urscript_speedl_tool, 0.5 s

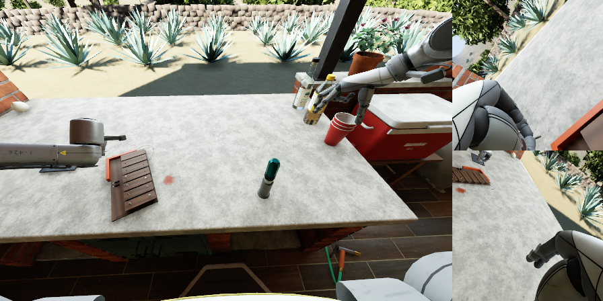R 357 269 420, 0 100 0, -79 0 61, 104, tips 9 -10 133, 26 112 135, 7 112 136, -11 43 71. L -533 466 447, -35 94 -3, 53 17 -83, 0, tips 19 -44 122, 20 -57 123, 6 -47 75, -11 -44 67. Base. Camera 550, 0 72 69, 100 0 0

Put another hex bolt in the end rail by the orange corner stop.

speedl(in_tool([0.000, 0.000, 0.000, 0.00, 0.00, 0.00]), a=5) # right
rq_move(1) # right
set_thumb([0.000, 0.000, 0.000]) # right
set_index([0.000, 0.000, 0.000]) # right
set_middle([0.000, 0.000, 0.000]) # right
set_ring([0.000, 0.000, 0.000]) # right
speedl(in_tool([0.076, 0.037, -0.035, 0.29, -0.36, 0.54]), a=5) # left
rq_move(255) # left
set_thumb([0.000, 0.000, 0.000]) # left
set_index([0.000, 0.000, 0.000]) # left
set_middle([0.000, 0.000, 0.000]) # left
set_ring([0.000, 0.000, 0.000]) # left
set_base([0.000, 0.000, 0.000])
